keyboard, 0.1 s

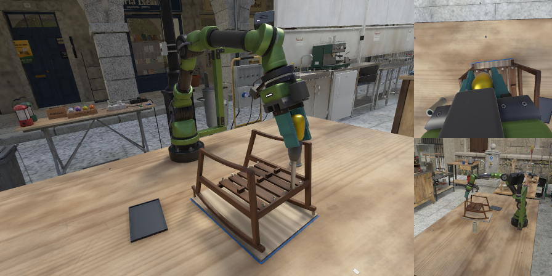R 183 179 433, 23 93 -29, -78 0 -62, 39. Camera 416, -3 35 94, 100 9 0

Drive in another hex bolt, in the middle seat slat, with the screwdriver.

> a1 r9 s1 x10
